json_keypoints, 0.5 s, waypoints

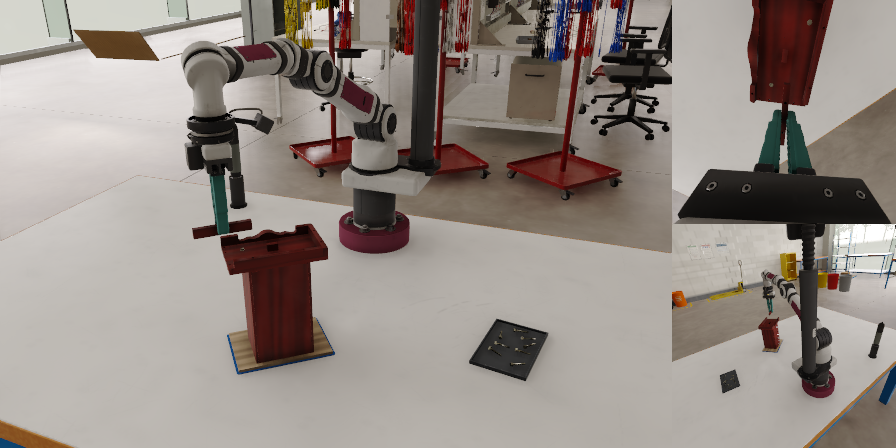R 534 -61 253, 1 1 -100, 72 69 2, 7. Camera 1274 463 649, -83 -37 -41, -40 92 -2
{"arm": {"points": [532.4, -62.5, 372.8, 524.2, -70.4, 252.5, 544.0, -51.6, 253.1]}}

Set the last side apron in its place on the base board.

{"arm": {"points": [535.1, -61.5, 366.7, 525.8, -61.3, 246.6, 546.0, -60.8, 246.8]}}
